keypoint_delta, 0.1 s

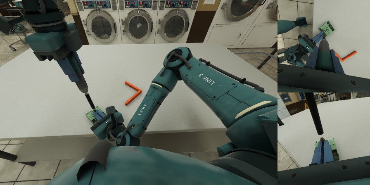R -183 394 253, -71 24 66, 68 0 74, 4. L -187 189 261, 2 100 0, 6 0 100, 28. Base. Head -17 46. Camera 453, 0 72 70, 100 0 0

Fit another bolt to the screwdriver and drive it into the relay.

R500500500503500503497500496 L500505499498500472502500528 B500500500
